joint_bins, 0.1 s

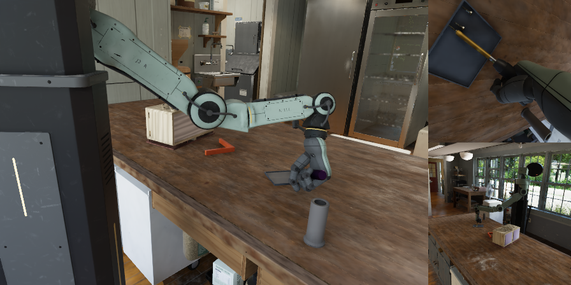R joints 80 46 51 -19 -108 2, 127 -572 26, -30 71 -64, -18 -70 -69, 0, tips 44 76 123, 27 50 77, 8 48 77, -13 45 71. Torso joints 561. Base. Camera -622 -312 425, 95 -3 -32, -3 -100 2

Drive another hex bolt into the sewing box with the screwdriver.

128 125 134 127 129 126 0 128 128 128 128 128 128 128 128 128 128 128 128 128 128 128 128
